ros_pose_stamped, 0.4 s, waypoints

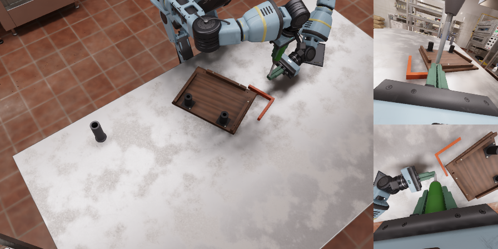R 504 -14 1001, -5 0 -100, 2 -100 0, 33. L 503 -3 838, 2 -100 -8, -100 -2 1, 2. Base. Camera 998 -805 1961, -39 28 -88, 57 82 1
right_pose: {position: {x: 0.5035, y: -0.0143, z: 1.0005}, orientation: {x: -1.000, y: -0.008, z: 0.027, w: 0.002}}
right_gripper: {position: 0.0330}
left_pose: {position: {x: 0.5032, y: -0.0030, z: 0.8384}, orientation: {x: 0.526, y: -0.512, z: 0.483, w: 0.477}}
left_gripper: {position: 0.0017}
base: {forward: 0.0000, left: 0.0000, turn_left: 0.000}

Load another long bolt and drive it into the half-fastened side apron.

right_pose: {position: {x: 0.5027, y: -0.0153, z: 0.9900}, orientation: {x: -1.000, y: -0.007, z: 0.025, w: 0.002}}
right_gripper: {position: 0.0000}
left_pose: {position: {x: 0.5033, y: -0.0035, z: 0.8421}, orientation: {x: 0.523, y: -0.511, z: 0.486, w: 0.479}}
left_gripper: {position: 0.0000}
base: {forward: 0.0001, left: 0.0004, turn_left: 0.000}
